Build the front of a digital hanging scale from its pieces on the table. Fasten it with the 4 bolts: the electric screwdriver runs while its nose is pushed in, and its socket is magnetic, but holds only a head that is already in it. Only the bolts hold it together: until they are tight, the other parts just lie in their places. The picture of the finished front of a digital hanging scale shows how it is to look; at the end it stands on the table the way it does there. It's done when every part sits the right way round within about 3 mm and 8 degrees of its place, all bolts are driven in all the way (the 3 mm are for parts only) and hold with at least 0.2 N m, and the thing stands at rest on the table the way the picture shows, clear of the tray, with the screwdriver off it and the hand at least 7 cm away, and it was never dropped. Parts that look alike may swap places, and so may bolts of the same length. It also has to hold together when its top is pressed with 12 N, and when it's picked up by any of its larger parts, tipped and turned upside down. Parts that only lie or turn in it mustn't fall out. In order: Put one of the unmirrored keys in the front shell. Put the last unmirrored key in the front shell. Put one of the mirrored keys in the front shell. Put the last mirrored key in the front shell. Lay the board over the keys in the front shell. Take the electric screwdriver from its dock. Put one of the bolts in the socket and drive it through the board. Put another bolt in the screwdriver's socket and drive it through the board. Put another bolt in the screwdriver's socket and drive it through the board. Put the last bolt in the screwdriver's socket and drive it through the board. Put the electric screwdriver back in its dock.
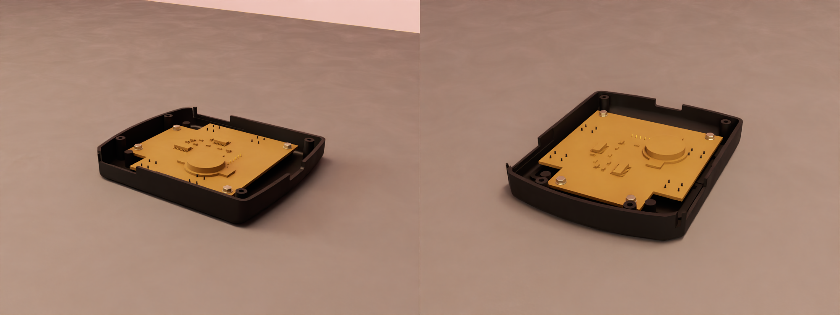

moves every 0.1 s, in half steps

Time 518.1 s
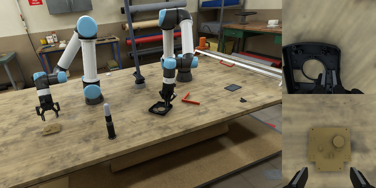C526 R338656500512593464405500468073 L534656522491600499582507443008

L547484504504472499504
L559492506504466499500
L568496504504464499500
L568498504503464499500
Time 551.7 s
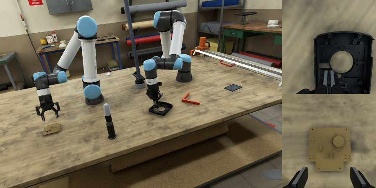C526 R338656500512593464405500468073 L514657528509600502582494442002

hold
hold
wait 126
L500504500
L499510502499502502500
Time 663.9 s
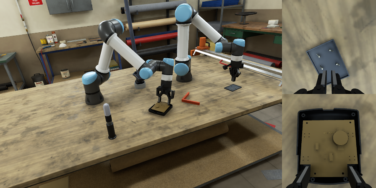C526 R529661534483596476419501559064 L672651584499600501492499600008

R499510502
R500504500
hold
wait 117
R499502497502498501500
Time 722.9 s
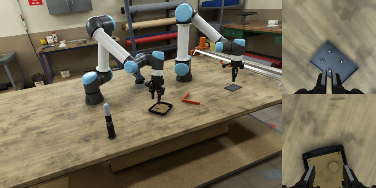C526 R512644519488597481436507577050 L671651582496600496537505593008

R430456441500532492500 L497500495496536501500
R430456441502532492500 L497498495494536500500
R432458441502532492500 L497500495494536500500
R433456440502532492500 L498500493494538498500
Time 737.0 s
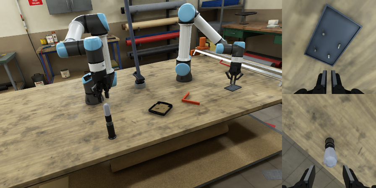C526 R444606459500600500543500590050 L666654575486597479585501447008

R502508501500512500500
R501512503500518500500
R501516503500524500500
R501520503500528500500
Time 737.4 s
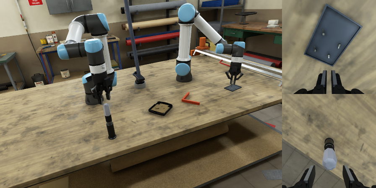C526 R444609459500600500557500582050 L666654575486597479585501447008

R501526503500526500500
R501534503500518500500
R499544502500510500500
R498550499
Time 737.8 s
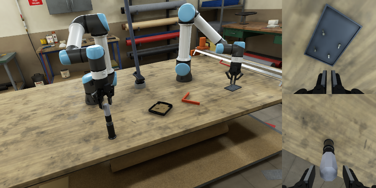C526 R445616460500600501566500575050 L666654575486597479585501447008

R501544498
R502534501
R500522500
R500518500
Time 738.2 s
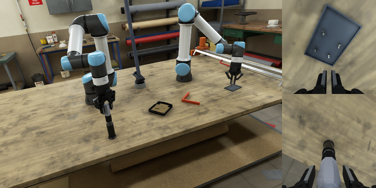C526 R445624460500600501566500575050 L666654575486597479585501447008

R500512500
hold
hold
hold
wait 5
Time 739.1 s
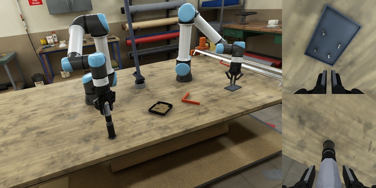C526 R445625460500600500566500575050 L666654575486597479585501447008

R500500500500500500460
R500500500500500500460
R500500500500500500460
R500502500500500500490
R500502500500500500490
R500502500500500500490
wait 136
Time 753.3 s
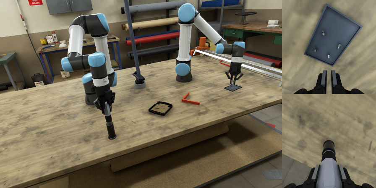C526 R445625460500600500566500575031 L666654575486597479585501447008

L500506500
L500512500
L499522502
L501532503
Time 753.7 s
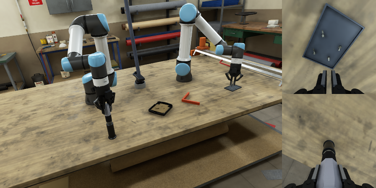C526 R445625460500600500566500575031 L666658575486597479585501447008

L501534503
L502528501
L503520499
L501514498
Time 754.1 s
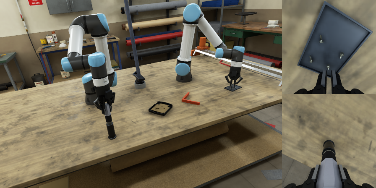C526 R445625460500600500566500575031 L667663575486597479585501447008

L500508500
L500504500
hold
L500500500
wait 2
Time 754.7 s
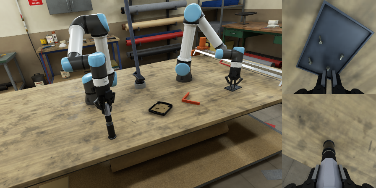C526 R445625460500600500566500575031 L667664575486597479585501447008

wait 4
L499502502
L497502501
L498502499
L500502500
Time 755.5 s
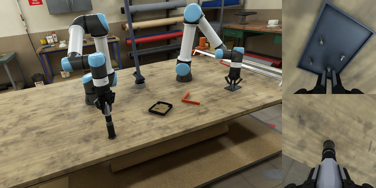C526 R445625460500600500566500575031 L667664575486597479585501447008

L500504500
hold
L500502500
L500502500
L500504500
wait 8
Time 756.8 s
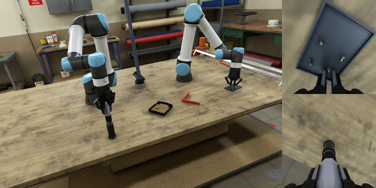C526 R445625460500600500566500575031 L667665575486597479585500447008

hold
hold
hold
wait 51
L500502500500500500495
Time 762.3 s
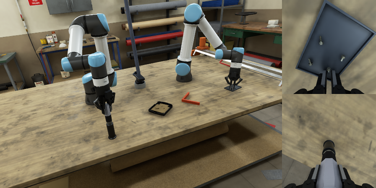C526 R445625460500600500566500575031 L667665575486597479585500447008

hold
hold
hold
hold
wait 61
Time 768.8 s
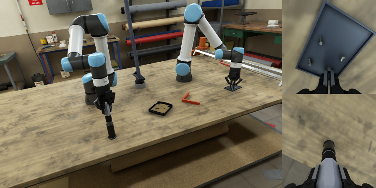C526 R445625460500600500566500575031 L667665575486597479585500447002

R500496500 L499498502
R500486500 L499488502
R500472500 L498472499499498502500
R500458500 L494458494501498503500
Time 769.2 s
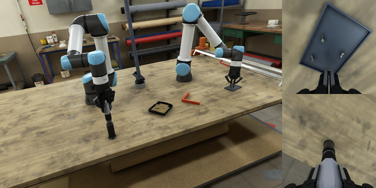C526 R445622460500600500566500575031 L666662575486597478585501448002

R500452500 L483458488504492508500
R500450500 L469472484506484514500
R500452500 L458486479509476519500
R501452498 L451492475510472522500
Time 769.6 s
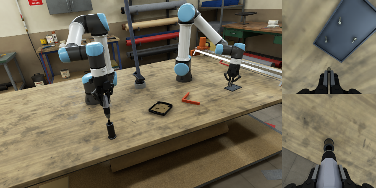C526 R445611460500600500566500575031 L659655571479596481591513461002

R500454500 L449492474510470522500
R500456500 L449492474512472523500
R500454500 L448492473512472523500
R500452500 L449492474514472521500
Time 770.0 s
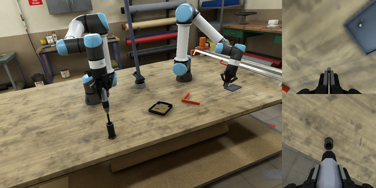C526 R445601460500600500566500575031 L648654566468593484594530483002

R502448501 L449492474514472521500
R509448505500502500500 L449494474514472521500
R528456517500508500500 L448496473516472522500
R555480532500518500500 L448496473517472520500
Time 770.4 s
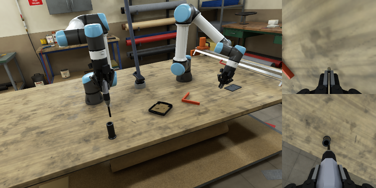C526 R449592462500600500569500572031 L636652560457589488589544508002

R576500544500524500500 L448496473519474520500
R583506551500526500500 L448496473519474520500
R586506554501526498500 L448498473519474520500
R588510552501526498500 L449498474519474519500
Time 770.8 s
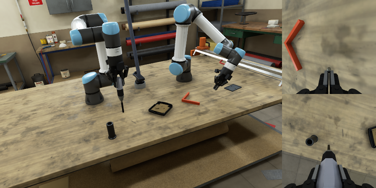C526 R467593473499600500582501557031 L625652554447584491579553532002

R591514551501526498500 L449500474521476519500
R588514552500526500500 L450502472521476519500
R588512552501526498500 L448504471524476518500
R589510551501526498500 L448504471524476518500
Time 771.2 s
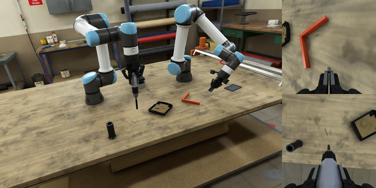C526 R486597485499600500592501540031 L614652548438578495564554554002

R588508548501526498500 L449502474524476518500
R589508551501526498500 L449504474526476518500
R587508552501526498500 L449506474526478516500
R584508553501526498500 L449508476526480516500
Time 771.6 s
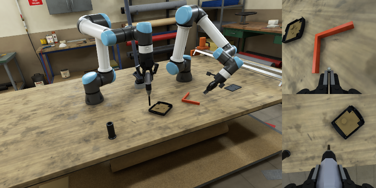C526 R505599496499600500598501521031 L603653543429571499547548574002

R583510555501526498500 L449506474526480516500
R586512554500526500500 L449504474528480517500
R585512551500526500500 L449504474529480515500
R587512552501526498500 L448506473529480515500
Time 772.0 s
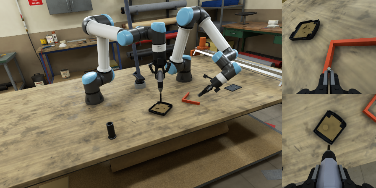C526 R524602507499600500600501501031 L591654537422562503530533589002

R585510549501526498500 L449508474529482515500
R585508549501526498500 L451508475531484516500
R587508552501526498500 L452506473531484514500
R590508555501526498500 L451506476531484514500
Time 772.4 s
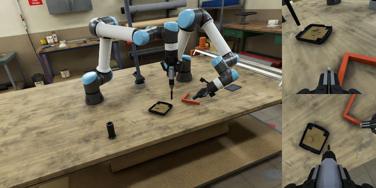C526 R543604519499600500598501481031 L580656531416553507516513598002

R585510551501524498500 L451504481527486513500
R574510544501522498500 L454504486522490509500
R555508532501516498500 L457504491515494507500
R538504520500510500500 L451504495
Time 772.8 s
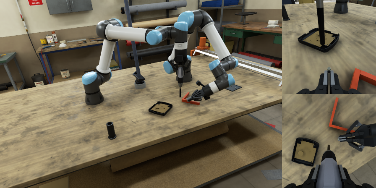C526 R556606527499600500595501468031 L571657529412547509510500599002

R522502509500506500500 L451502497
L462500501
L477500501500498500500
hold
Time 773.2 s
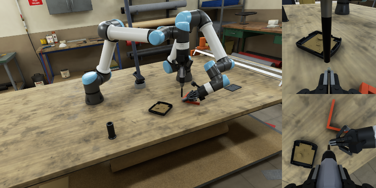C526 R559607528499600500594501465031 L563657529412546509509499600002

R500498500
hold
hold
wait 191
R499500502
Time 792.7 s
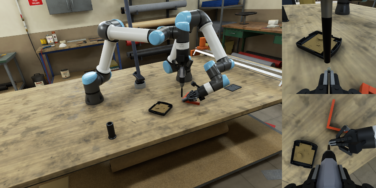C526 R559607528499600500594501465031 L563657529412546508509499600002

R501506503501502498500
R501510503
R499510502
R499508502
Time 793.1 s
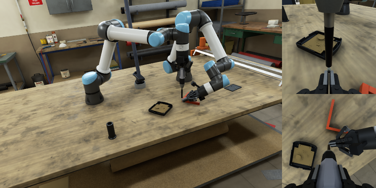C526 R559609529500600500593500464031 L563657529412546508509499600002

R499506502
R500504500
hold
hold
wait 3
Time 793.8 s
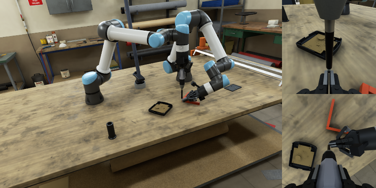C526 R559610529500600500593500464031 L563657529412546508509499600002

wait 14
R501498498
R499498496503500499500
R499500497
R500502500
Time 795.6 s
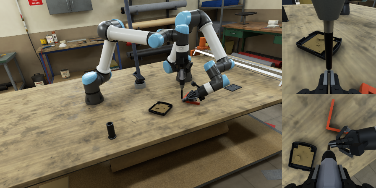C526 R559610528501600501593500464031 L563657529412546508509499600002

R500504500
R500504500
R500504500
hold
R500502500 L500498500
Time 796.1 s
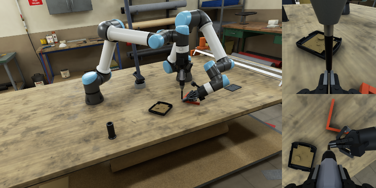C526 R559611528501600501593500464031 L563657529412547508509499600002

R500502500
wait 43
R500500500
R500498500500498500500
R500496500500494500500
R502496501500488500500
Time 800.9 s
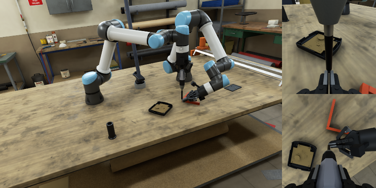C526 R559611528501600501595500467031 L563657529412547508509499600002

R501496503498482499500
R501496503498478499500
R500496500498478499500
R500496500500480500500
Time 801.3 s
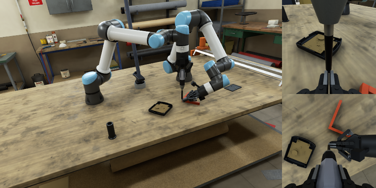C526 R559611528501600500598499483031 L563657528412546508509499600002

R499496502500484500500
R501498503499490502500
hold
R500498500500498500500
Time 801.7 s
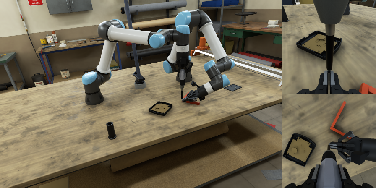C526 R560611529500600500599500489031 L563657529412546508509499600002

hold
hold
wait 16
R500498500498500499500
R499498502
